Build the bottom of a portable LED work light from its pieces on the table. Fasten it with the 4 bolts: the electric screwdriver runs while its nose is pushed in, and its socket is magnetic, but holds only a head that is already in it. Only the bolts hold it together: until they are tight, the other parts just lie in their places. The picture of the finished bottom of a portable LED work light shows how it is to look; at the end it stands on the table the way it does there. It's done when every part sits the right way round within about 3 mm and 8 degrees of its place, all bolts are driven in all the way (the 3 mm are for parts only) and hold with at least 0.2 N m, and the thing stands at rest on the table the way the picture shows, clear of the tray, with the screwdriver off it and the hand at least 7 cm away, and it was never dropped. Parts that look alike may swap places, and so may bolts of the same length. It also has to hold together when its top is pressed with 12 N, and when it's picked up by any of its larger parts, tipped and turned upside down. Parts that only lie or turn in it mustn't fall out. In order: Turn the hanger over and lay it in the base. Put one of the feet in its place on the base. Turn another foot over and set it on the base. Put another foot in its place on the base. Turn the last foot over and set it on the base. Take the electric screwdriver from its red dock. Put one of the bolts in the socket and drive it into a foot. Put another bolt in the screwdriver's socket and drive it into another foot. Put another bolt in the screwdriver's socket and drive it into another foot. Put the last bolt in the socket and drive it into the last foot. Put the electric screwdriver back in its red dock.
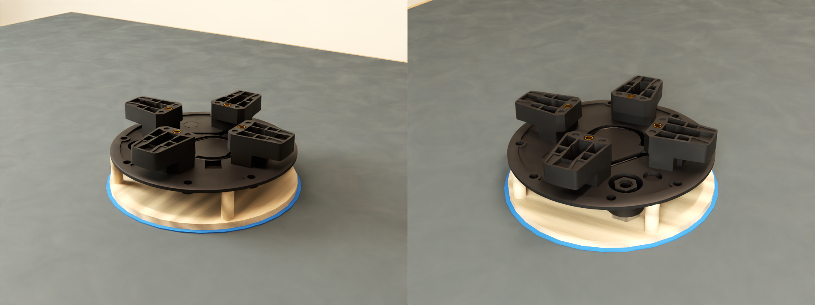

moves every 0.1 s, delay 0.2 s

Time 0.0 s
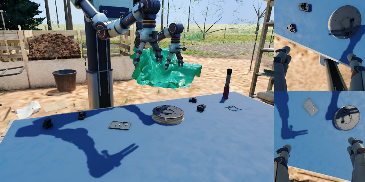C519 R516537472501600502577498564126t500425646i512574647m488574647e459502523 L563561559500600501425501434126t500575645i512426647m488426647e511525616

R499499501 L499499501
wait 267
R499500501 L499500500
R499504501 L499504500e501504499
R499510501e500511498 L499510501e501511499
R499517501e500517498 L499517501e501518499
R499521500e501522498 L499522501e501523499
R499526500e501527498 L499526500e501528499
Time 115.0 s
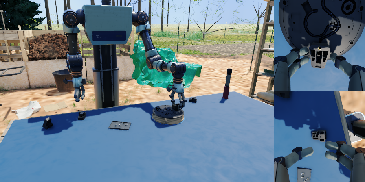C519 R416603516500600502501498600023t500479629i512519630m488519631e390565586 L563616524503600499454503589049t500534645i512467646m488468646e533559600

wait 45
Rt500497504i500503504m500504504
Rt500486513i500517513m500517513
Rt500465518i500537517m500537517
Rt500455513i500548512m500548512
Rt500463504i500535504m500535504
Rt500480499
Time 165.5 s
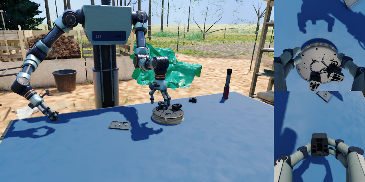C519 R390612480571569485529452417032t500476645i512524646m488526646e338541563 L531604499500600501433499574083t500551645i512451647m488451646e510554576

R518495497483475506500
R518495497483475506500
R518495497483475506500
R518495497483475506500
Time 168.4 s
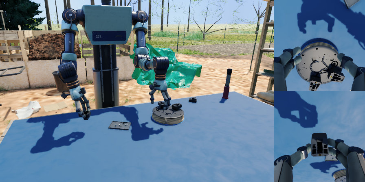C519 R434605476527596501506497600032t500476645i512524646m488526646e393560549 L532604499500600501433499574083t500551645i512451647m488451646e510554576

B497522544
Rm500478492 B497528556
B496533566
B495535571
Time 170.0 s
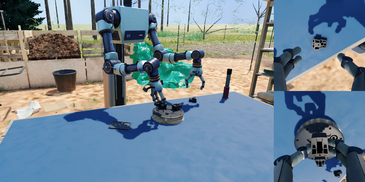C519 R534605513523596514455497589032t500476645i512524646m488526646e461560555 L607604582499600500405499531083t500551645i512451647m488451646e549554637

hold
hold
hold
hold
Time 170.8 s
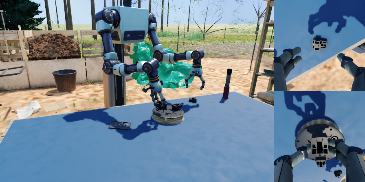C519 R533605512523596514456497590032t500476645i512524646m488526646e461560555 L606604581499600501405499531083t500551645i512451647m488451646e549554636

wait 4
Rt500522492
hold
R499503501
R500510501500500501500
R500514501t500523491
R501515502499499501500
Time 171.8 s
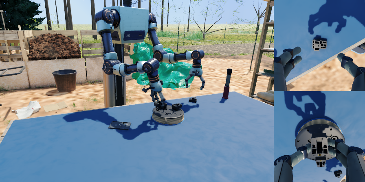C519 R533605512523596514456497590032t500476645i512524646m488526646e461560555 L606604581499600501405499531083t500551645i512451647m488451646e549554637

R500513502
R500510502
R499507501
R499505501
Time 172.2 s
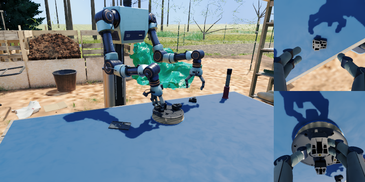C519 R533612512521597514455497589032t500476645i512523646m488526646e462560556 L606604581499600501405499531083t500551645i512451647m488451646e549554637

hold
R500500500
hold
R500499501
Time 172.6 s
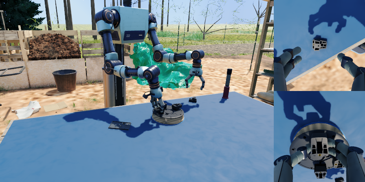C519 R533615512521597514455497589032t500476645i512523646m488526646e462560556 L606604581499600501405499531083t500551645i512451647m488451646e549554637

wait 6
Rt500519494i500486496m500482495
Rt500507498i500495498m500493498
Rt500499500i500501500m500501500
Rt500498500i500502500m500502500
Rt500497500i500503500m500503500
Rt500496500i500504500m500504500
Rt500493500i500507500m500506500
Rm500504500
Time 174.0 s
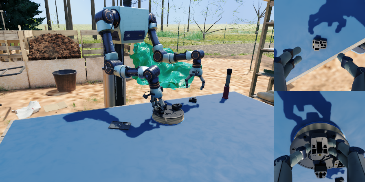C519 R533615512521597514455497589037t500473645i512526646m488528646e462560556 L606604581499600501405499531083t500551645i512451647m488451646e549554636

hold
hold
hold
hold
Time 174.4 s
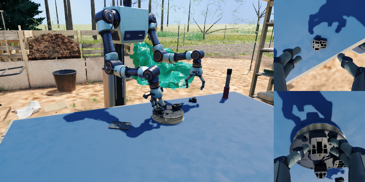C519 R533615512521597514455497589049t500466645i512532646m488533646e462560556 L606604581499600501405499531083t500551645i512451647m488451646e549554636

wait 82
R499496500 L499503501
R497490500 L499512501
R495483499 L499523502
R494477498 L499533503
R494473497 L499535503
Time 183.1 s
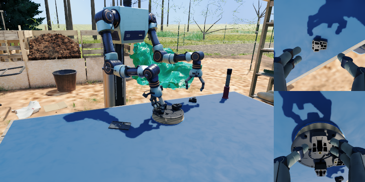C519 R533613512522597514455497589050t500466645i512533646m488533646e461560556 L606607581499600501405499531083t500551645i512451647m488451646e549554637

R494471497 L499533502500499499500
R494474497 L499528501
R495480499 L499522501
R496488500 L500514501
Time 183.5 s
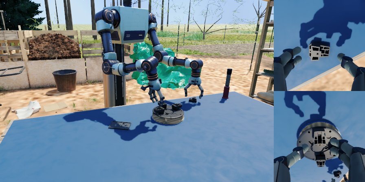C519 R530601510522597513455498589050t500466645i512533646m488533646e459559553 L606623582499600501405499530083t500551645i512451647m488451646e549554638

R498493500 L501507501
hold
hold
Lt500490500i500508500m500508500
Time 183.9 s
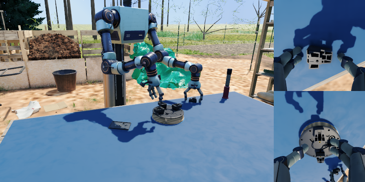C519 R529597510521597514455497589050t500466645i512533646m488533646e458559551 L606629582500600501405499530083t500551645i512451647m488451646e550554638

Lt500486500i500512500m500512500
L499499501i500512500m500512500
Lt500493500i500512500m500512500
Lt500489500i500512500m500512500
Lt500497500i500502500m500502500
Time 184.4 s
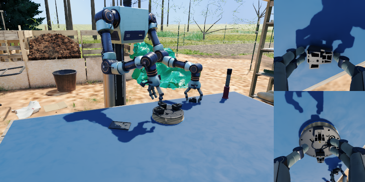C519 R529597510521597514455497589050t500466645i512533646m488533646e458559551 L606629582500600501405500530062t500539645i512460647m488460647e550554638

Lt500489498i500506499m500506499
Lt500480495i500513497m500513497
Lt500475492i500519495m500519495
Lt500476493
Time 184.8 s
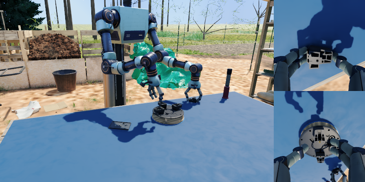C519 R529597510521597514455497589050t500466645i512533646m488533646e458559551 L606629582500600501405500530053t500536646i512465647m488465647e550554638

R499499501 Lt500475493i500521495m500522495
hold
Lm500521495
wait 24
R500498502501500500500t500495500i500505500m500505500 L499497501
R503494506504500497500t500493500i500507500m500507500 L499490501
R507490511508501494500 L498483501499499501500
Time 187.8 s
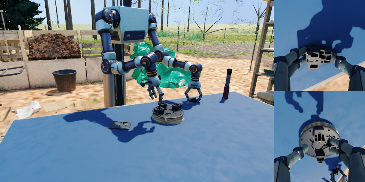C519 R529597510521597514455497589050t500466645i512533646m488533646e458559551 L606629582500600501405500530050t500534645i512466646m488466646e550554638

R511485517513502491500i500504500 L490481496496495505500
R514481522516502489500 L480485490493490511500
R518477527520503487500 L472493484491485516500
R519476530523503487500 L468499481490482519500
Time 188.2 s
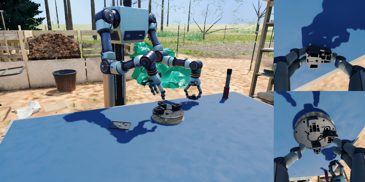C519 R533592516531591527456488589063t500460645i512539646m488539646e457558549 L603622580495600497403496525050t500534645i512466646m488466646e549555639

R520476531524503487500 L466499480490482521500
R521476531525503487500 L466495481491482523500
R521476532526503488500 L467491482492482524500
R520477532526503489500 L469488484493482524500
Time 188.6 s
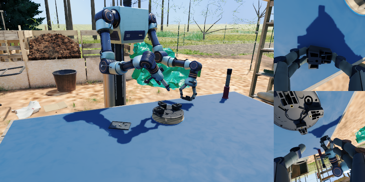C519 R543581529548570553456467583063t500459645i512540646m488539646e456558548 L588621571470593478405470502050t500534645i512466646m488466646e548556640

R519478531525503490500 L471484486494482525500
R516481527521502492500 L474481488495484526500
R512485522516501494500 L476478488496485527500
R508489515512501496500 L478477488497486527500
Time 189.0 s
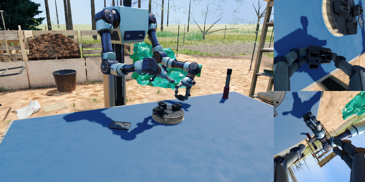C519 R552569542559538571453446569063t500459645i512540646m488539646e457559551 L575615563448575459424438483050t500534645i512466646m488466646e548557643

R504494508 L482475489498487527500
R501497503 L484473491498487529500
L488472493499489528500
L491470495499490529500
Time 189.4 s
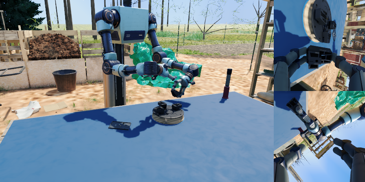C519 R555565548562525575451438561063t500459645i512540646m488539646e459560555 L565605557433549444459413473050t500534645i512466646m488466646e548558645

L495469497499491530500
L498469498499493529500
L502467499499494530500
L504467500499495530500
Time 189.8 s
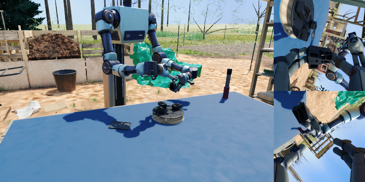C519 R555565548562525575451439562063t500459645i512540646m488539646e459560555 L561591554428517433504405471050t500534645i512466646m488466646e547558647

L506470502499496528500
L507474504498497525500
L507480505498498520500
L505486503499499513500
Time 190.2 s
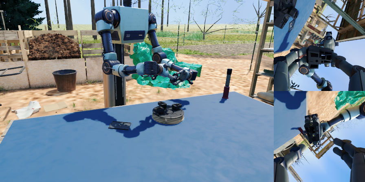C519 R555565548562525575451439562063t500459645i512540646m488539646e459560555 L563577553432486428546415473050t500534645i512466646m488466646e548559649

L502492502499500507500
L500497501
hold
hold
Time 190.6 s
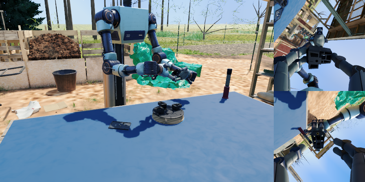C519 R555565548562525575451439562063t500459645i512540646m488539646e459560555 L565571554437474427560424475050t500534645i512466646m488466646e548559650

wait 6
R501500502
R506502508
R511505513
R513506516
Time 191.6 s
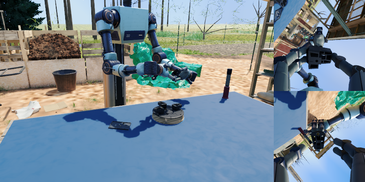C519 R556565548562525575451439562063t500459645i512540646m488539646e460560555 L565571554437474427560424475050t500534645i512466646m488466646e548559649

R513506515501500500500
R511505513
R509504511
R505501507
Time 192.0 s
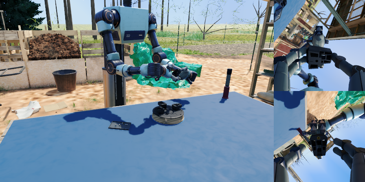C519 R561568554562524575451438561063t500459645i512540646m488539646e464561560 L565571554437474427560424475050t500534645i512466646m488466646e548559649

hold
hold
Rt500505500i500495500m500495500
Rt500512500i500488500m500488500
Rt500512500i500488500
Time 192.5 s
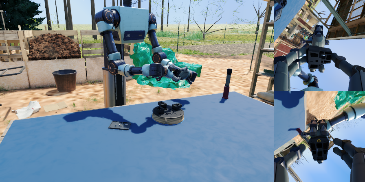C519 R563569556562525575451438561063t500459645i512540646m488539646e467561563 L565571554437474427560424475050t500534645i512466646m488466646e548559649

Rt500512500i500488500m500488500
Rt500512500i500488500m500489500
Rt500503500i500498500m500498500
Rt500509497i500492498m500495499
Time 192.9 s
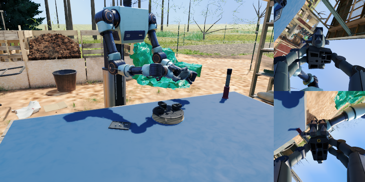C519 R563569556562525575451438561037t500473645i512527647m488527646e467561563 L565571554437474427560424475050t500534645i512466646m488466646e548559649

Rt500518493i500485495m500488496
Rt500523490i500481493m500484494
Rm500485495 Li500521495
Rt500524490i500479493m500483494
Rm500483495
Rt500523491
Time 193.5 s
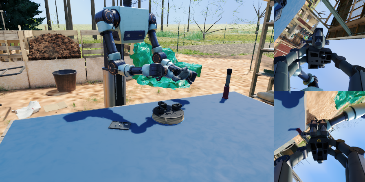C519 R563569556562524575451438561032t500476645i512526646m488523646e467561563 L565571554437474427560424475050t500534645i512466646m488466646e548559649

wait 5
Lt500479494i500518496m500518496
Lt500491499i500508499m500508499
Lt500501500i500499500m500499500
Lt500502500i500498500m500498500
Lt500503500i500497500m500497500
Lt500503500i500496500m500496500
Lt500509500i500492500m500492500
Lt500508500
Li500495500m500495500
Ri500478493
